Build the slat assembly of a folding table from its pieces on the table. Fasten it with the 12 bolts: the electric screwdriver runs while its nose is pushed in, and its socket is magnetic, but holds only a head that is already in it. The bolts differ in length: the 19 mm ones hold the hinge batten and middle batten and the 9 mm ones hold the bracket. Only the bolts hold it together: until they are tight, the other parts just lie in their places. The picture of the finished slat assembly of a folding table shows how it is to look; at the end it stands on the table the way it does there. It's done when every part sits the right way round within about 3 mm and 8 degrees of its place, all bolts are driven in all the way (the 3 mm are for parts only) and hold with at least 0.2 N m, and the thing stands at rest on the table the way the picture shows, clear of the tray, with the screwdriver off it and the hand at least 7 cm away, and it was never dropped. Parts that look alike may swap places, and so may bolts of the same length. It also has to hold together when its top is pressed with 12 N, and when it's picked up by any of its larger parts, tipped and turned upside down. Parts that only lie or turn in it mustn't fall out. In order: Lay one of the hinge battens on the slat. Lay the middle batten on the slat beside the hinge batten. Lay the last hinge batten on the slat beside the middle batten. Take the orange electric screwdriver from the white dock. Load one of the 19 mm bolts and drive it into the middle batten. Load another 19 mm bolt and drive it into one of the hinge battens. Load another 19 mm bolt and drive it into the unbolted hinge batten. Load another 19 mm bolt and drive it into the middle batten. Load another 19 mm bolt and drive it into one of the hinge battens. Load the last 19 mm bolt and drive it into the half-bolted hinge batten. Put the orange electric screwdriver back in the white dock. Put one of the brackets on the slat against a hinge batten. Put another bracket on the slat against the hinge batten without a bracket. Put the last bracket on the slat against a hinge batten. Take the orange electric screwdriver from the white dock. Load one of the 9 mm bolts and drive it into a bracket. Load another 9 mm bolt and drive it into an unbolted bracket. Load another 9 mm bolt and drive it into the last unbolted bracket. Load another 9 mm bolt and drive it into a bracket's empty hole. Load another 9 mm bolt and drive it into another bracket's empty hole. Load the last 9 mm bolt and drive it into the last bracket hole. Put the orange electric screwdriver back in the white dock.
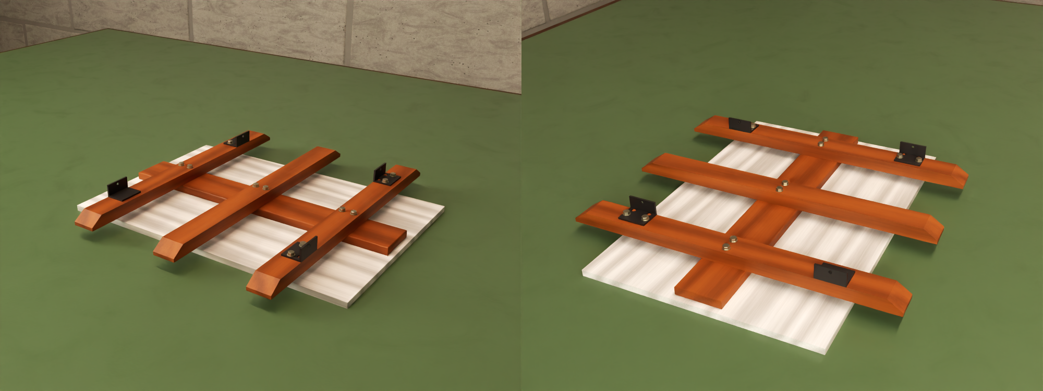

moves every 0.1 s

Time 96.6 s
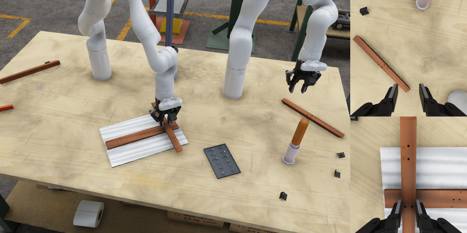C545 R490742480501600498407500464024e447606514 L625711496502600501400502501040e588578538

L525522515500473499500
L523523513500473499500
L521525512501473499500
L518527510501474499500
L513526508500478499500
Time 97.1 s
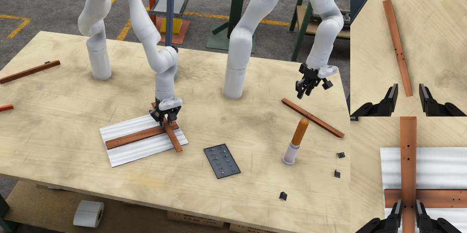C545 R490742480501600498407500464024e447606514 L639726505501600502415501447040e604583534

L509523505500484499500
L506517503500491499500
L503510501500496499500
L501504500
hold
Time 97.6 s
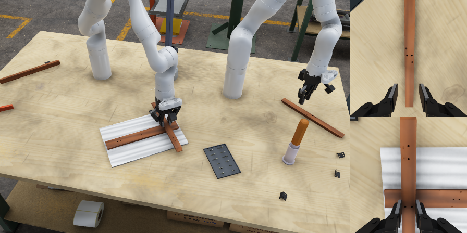C545 R490742480501600498407500464024e447606514 L642734506501600502425502434040e612586531

hold
hold
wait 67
R500501500
R500503500500500501500
R499504500
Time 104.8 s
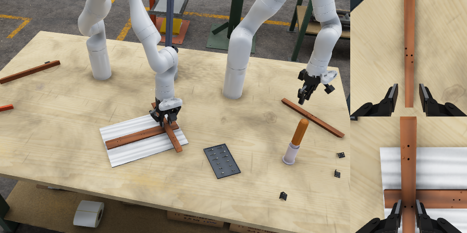C545 R490742480501600498407500464024e447606514 L642734506501600502425502434040e611586531

R500504499
R500504499
R500504500
R500502500
R500502500
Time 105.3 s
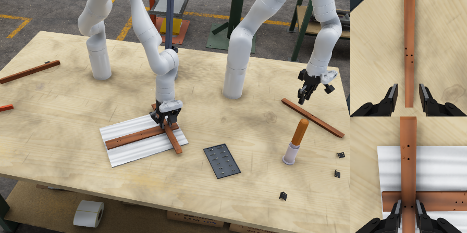C545 R490745480500600498407499464024e448607513 L642734506501600502425502434040e611586531

R500502500501500500500
hold
hold
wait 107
R500501500500500500515 L500501500
R500501500500500500512 L501503498
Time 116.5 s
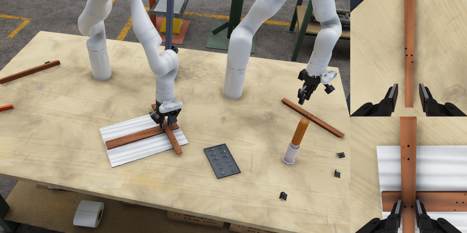C545 R490745480500600499407499464024e448608513 L642734506501600502425502434040e612586531

L502508496
R500499500 L505513494
R499495500 L505518494
R499490499 L504521493
R500486499 L503521495
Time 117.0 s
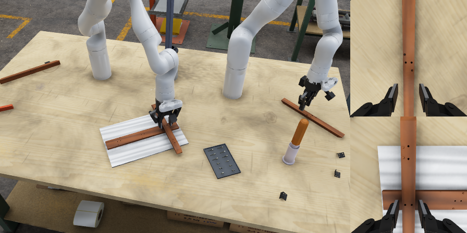C545 R490743480500600499407499464036e447607514 L644742503501600502425502434040e620591525

R500482499 L502517497
R500482501 L501512499
R499486501 L500507500
R501490501 L499503500
R500495500
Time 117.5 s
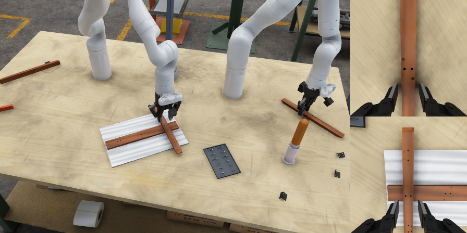C545 R490736480500600499407499464036e445603517 L645748503501600502425502434040e625595522

hold
hold
hold
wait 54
L500500500500500501460
hold
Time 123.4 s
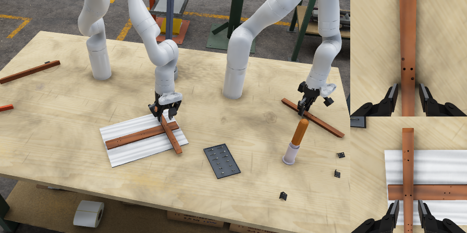C545 R490735480500600499407499464036e445603517 L645747503501600502425502434040e625595522

hold
hold
hold
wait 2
L500499500
L500496500
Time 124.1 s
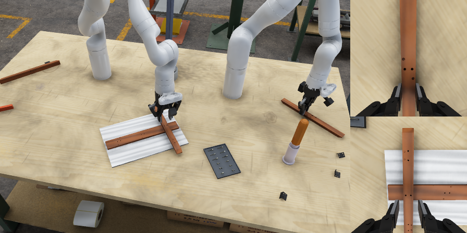C545 R490735480500600499407499464036e445603517 L644747503500600502425501434023e625595522

L500492500
L501488500
L501487500
L500487500
L499491500
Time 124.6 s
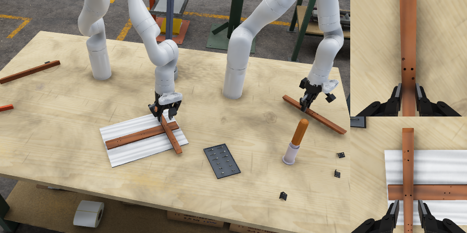C545 R490735480500600499407499464036e445603517 L645742503501600502425502434023e620591525

L500494501
hold
hold
hold
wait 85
R500499500 L499499500
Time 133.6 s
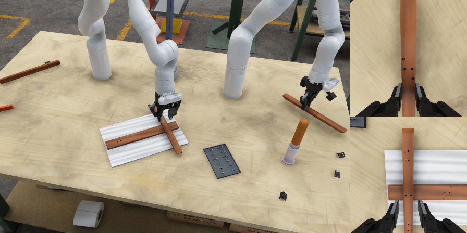C545 R490735480500600499407499464036e445603517 L645740503500600502425501434023e619590526

R500495499500502497500 L497495499500497501500e498498506
R500488499500504494500 L494490497500493504500
R498479497501507489500 L489483495501488507500
R497471497502510484500 L482477494502484510500
R496463494502513480500 L476474492502481512500
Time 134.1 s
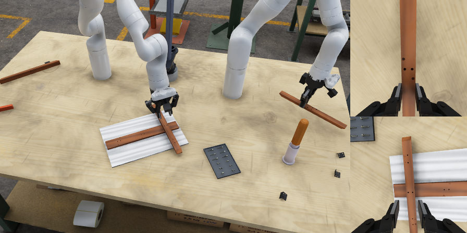C545 R489728480511599499405511472036e433597519 L641735502493600502434497424023e615588529

R497460495503514478504 L471474490503479514500
R495459494505514477500 L468475489505478515500
R494458494506513477500 L466477488506478515500
R494458492507513477500 L465478488507479514500
R494459492508512476500 L464479487508480514500
